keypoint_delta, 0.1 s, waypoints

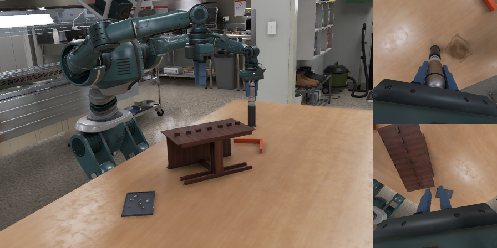R 33 229 1214, -1 100 0, 41 0 -91, 20. L 303 426 1842, 0 100 0, -97 0 -24, 34. Base. Camera 595, -2 29 96, 100 5 0

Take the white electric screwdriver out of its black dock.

R500501500500499500500499500 L500500500533500508466500492 B500499500
